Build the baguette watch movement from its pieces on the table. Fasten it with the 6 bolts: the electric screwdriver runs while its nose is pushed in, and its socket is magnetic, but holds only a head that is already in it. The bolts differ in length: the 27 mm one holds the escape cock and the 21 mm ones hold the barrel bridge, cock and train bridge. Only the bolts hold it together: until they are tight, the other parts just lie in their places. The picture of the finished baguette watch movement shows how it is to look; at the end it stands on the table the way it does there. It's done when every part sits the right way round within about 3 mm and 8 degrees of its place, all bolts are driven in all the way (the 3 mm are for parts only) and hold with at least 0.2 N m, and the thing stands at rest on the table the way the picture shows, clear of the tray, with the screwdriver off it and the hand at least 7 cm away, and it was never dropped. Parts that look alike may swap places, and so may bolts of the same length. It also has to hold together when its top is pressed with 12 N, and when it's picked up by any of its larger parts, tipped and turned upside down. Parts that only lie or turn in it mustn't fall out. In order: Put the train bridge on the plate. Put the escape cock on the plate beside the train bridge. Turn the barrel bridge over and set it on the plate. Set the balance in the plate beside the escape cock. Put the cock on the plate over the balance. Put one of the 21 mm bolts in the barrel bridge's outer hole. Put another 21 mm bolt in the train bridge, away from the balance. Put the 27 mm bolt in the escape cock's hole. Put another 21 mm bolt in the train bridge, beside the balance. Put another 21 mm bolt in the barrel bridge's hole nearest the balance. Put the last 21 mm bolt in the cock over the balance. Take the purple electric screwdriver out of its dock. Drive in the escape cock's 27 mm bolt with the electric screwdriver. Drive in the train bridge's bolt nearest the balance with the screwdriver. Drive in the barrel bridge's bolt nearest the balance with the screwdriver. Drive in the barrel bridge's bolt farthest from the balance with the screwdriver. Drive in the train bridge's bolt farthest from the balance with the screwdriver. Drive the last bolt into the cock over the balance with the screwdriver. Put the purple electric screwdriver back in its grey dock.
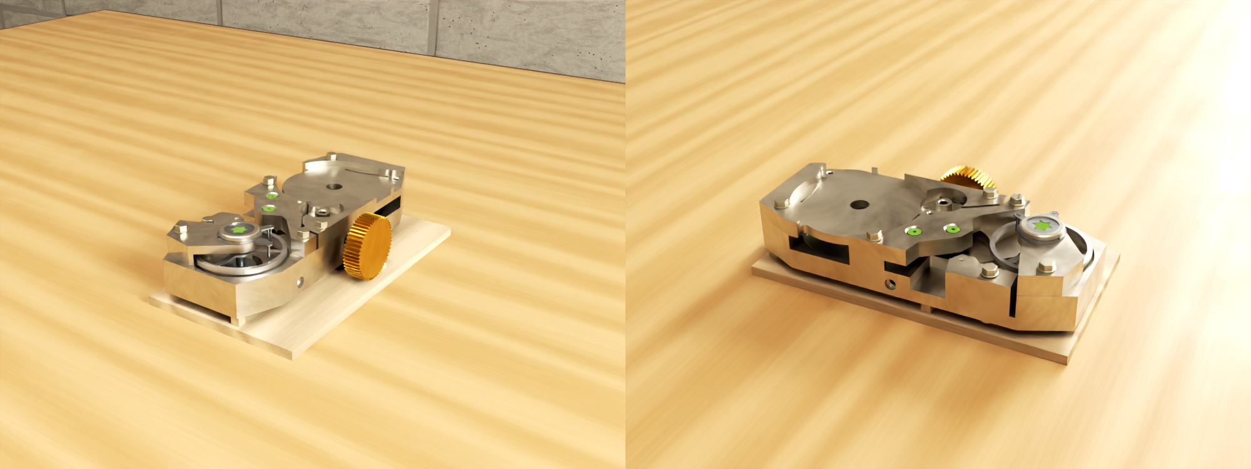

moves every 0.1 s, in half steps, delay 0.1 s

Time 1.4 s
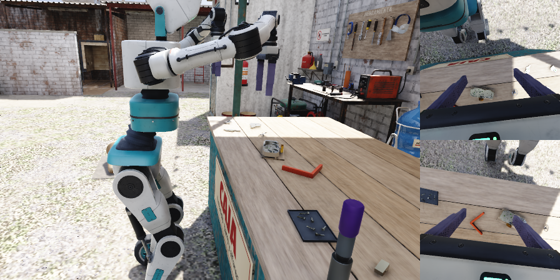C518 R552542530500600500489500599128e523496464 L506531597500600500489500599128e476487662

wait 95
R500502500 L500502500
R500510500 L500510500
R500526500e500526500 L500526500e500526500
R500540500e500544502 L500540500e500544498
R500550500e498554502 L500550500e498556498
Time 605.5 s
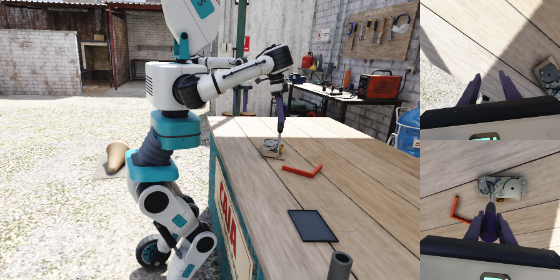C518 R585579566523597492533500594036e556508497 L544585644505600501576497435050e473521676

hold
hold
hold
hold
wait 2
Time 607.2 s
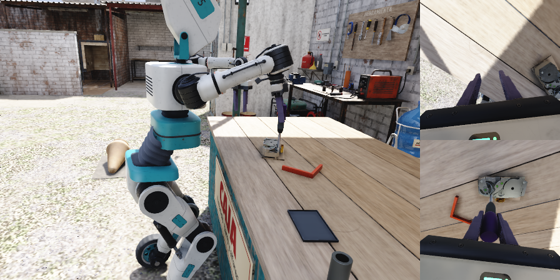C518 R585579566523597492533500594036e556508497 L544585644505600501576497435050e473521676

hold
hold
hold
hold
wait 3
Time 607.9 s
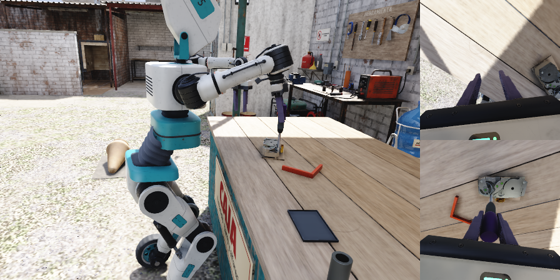C518 R585579566523597492533500594036e556508497 L544585644505600501576497435050e473521676

hold
hold
hold
hold
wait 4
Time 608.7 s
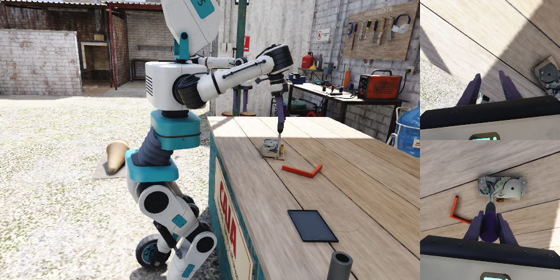C518 R585579566523597492533500594036e556508497 L544585644505600501576497435050e473521676

hold
hold
hold
hold
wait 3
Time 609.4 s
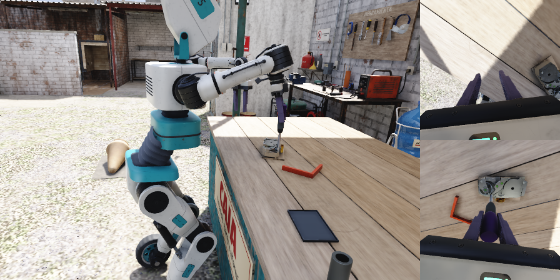C518 R585579566523597492533500594036e556508497 L544585644505600501576497435050e473521676

hold
R500502500
R500492500
R500486500
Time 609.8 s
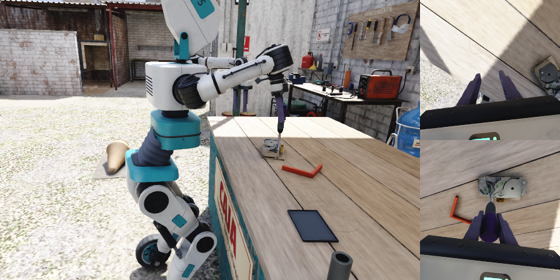C518 R585578566523597492533500594036e556508497 L544585644505600501576497435050e473521676

R500480502
R502466510e493482510
R505464518
R507482518
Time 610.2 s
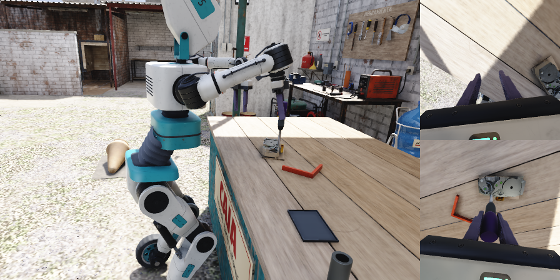C518 R585574567522597492533500594036e556506498 L544585644505600501576497435050e473521676

R505504516
hold
R500502502
hold
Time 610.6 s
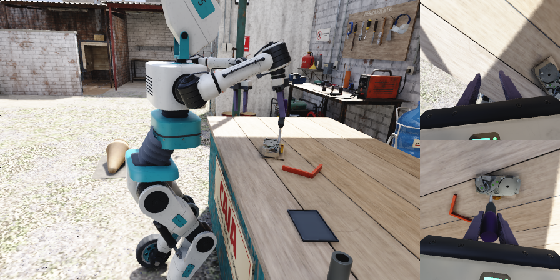C518 R587573570523597492533500594036e555506502 L544585644505600501576497435050e473521676

hold
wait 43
R500504500
R500508500
R500512500
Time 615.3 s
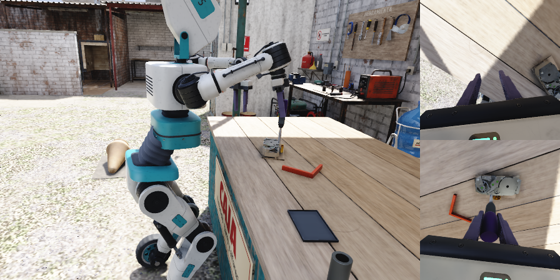C518 R587574570523597492533500594036e555506502 L544585644505600501576497435050e473521676

R500512500
R500508500
R502506498
R502504498
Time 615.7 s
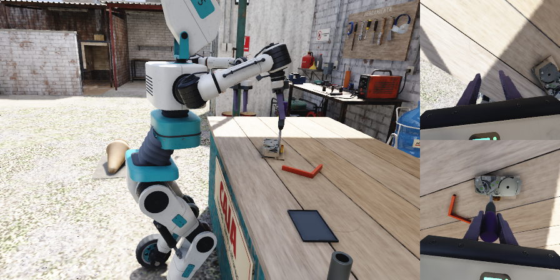C518 R586576570523597492533500594036e556507502 L544585644505600501576497435050e473521676

R500506500
R500508500
R500508500
R500510500
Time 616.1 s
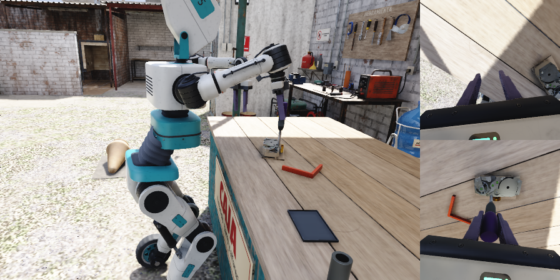C518 R586577570522597493533500594036e556508501 L544585644505600501576497435050e473521676

R500512500
hold
hold
hold
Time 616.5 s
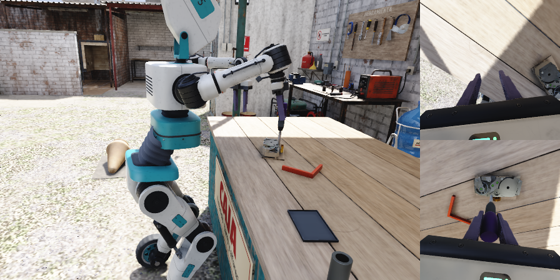C518 R586577570523597492533500594036e556508502 L544585644505600501576497435050e473521676

hold
hold
hold
hold
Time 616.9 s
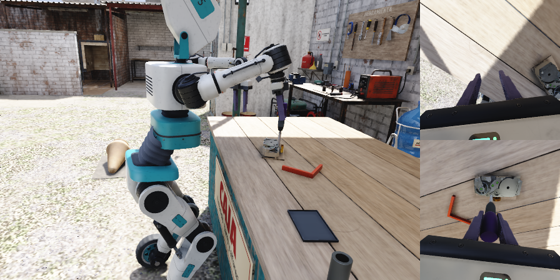C518 R586577570523597492533500594036e556508502 L544585644505600501576497435050e473521676

hold
hold
hold
R500510500
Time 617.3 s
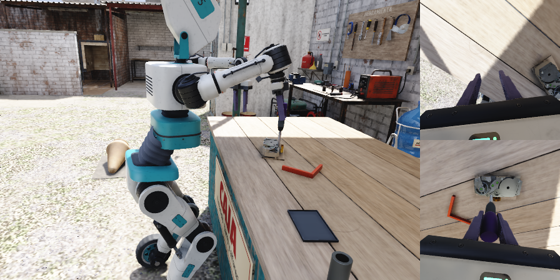C518 R586577570523597492533500594036e556508502 L544585644505600501576497435050e473521676

hold
hold
hold
R500510498
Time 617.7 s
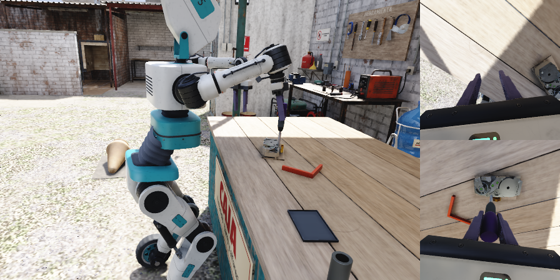C518 R586578570523597492533500594036e556508502 L544585644505600501576497435050e473521676

hold
hold
hold
hold
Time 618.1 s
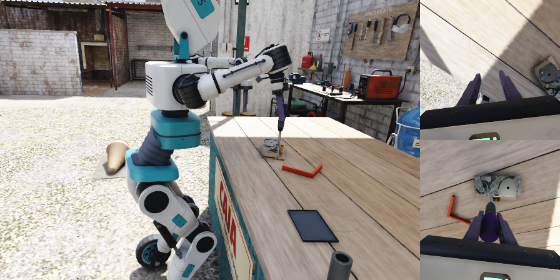C518 R586578570523597493533499594036e556508501 L544585644505600501576497435050e473521676

R500510500
R500510498
hold
hold
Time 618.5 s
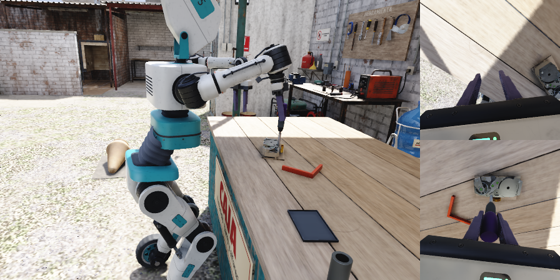C518 R586578570523597493533499594036e556508501 L544585644505600501576497435050e473521676

R500510500
hold
hold
R500510500
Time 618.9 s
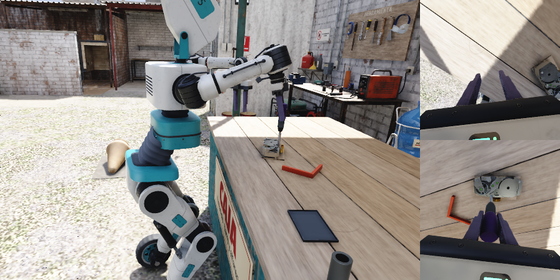C518 R586578570523597492533500594036e556508502 L544585644505600501576497435050e473521676

hold
R500510500
hold
hold
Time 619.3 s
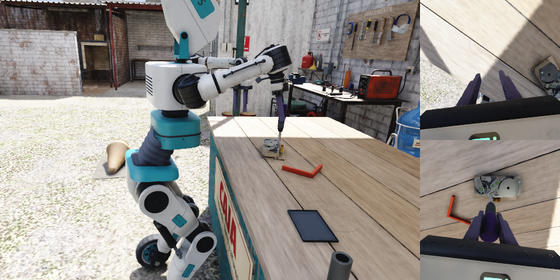C518 R586578570523597492533500594036e556508502 L544585644505600501576497435050e473521676

R500510500
R500512500
hold
hold
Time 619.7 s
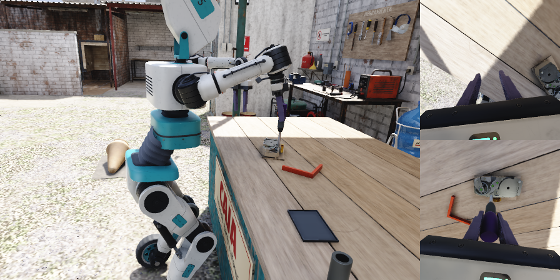C518 R586579570523597492533500594036e556508502 L544585644505600501576497435050e473521676

hold
hold
hold
hold
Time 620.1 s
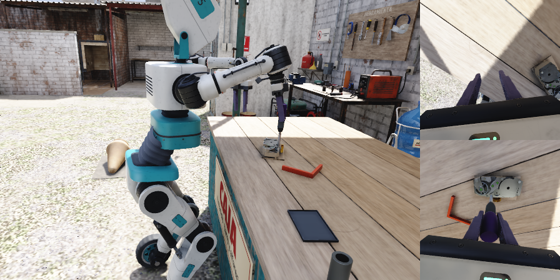C518 R586579570523597492533500594036e556508502 L544585644505600501576497435050e473521676

R500510500
hold
R500510498500502500500
hold
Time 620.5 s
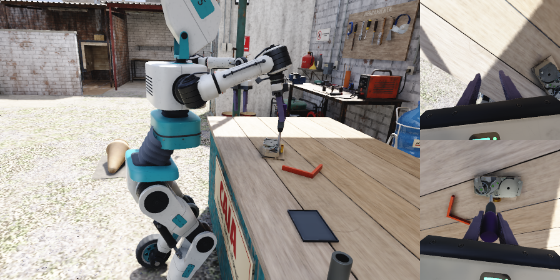C518 R586579570523597492533500594036e556509502 L544585644505600501576497435050e473521676

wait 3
R500510500
hold
hold
R500508500
R500500500
